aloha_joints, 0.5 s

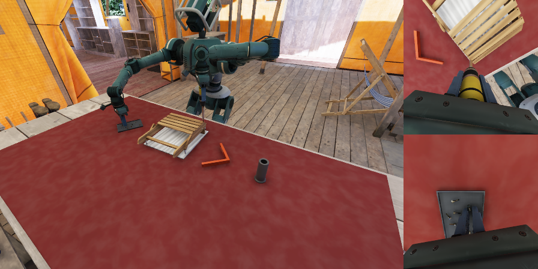R joints 78 32 -91 65 -96 78 50, 572 -230 15, 0 0 -100, -29 -96 0, 9. L joints 125 58 -113 120 -71 88 12, 378 240 227, 0 0 -100, -71 -71 0, 34. Torso joints 330. Base. Camera 1087 734 598, -67 -48 -57, -57 82 -2
[2.176, 1.016, -1.971, 2.090, -1.242, 1.540, 0.214, 0.31, 1.354, 0.558, -1.594, 1.131, -1.677, 1.364, 0.876, 0.08, 0.330, 0.000, 0.000, 0.000]

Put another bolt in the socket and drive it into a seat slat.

[2.188, 1.012, -1.984, 2.091, -1.240, 1.531, 0.215, 0.00, 1.351, 0.558, -1.595, 1.130, -1.678, 1.360, 0.875, 0.09, 0.332, 0.000, 0.000, 0.000]
